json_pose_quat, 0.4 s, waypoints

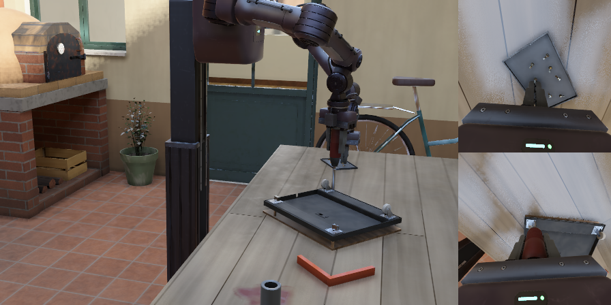R 404 -66 943, 0 0 -100, 85 -53 0, 35. L 408 404 775, 1 2 -100, -99 12 0, 2. Base. Camera 517 -1747 1367, -26 93 -26, 96 27 1
{"right": {"position": [0.404, -0.066, 0.943], "rotation": [0.001, 0.875, 0.483, 0.000], "gripper": 0.035}, "left": {"position": [0.408, 0.404, 0.775], "rotation": [0.009, -0.662, 0.749, 0.005], "gripper": 0.002}, "base": [0.000, 0.000, 0.000]}

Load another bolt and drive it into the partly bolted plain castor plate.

{"right": {"position": [0.404, -0.065, 0.939], "rotation": [0.000, 0.876, 0.483, 0.000], "gripper": 0.000}, "left": {"position": [0.411, 0.403, 0.774]}}
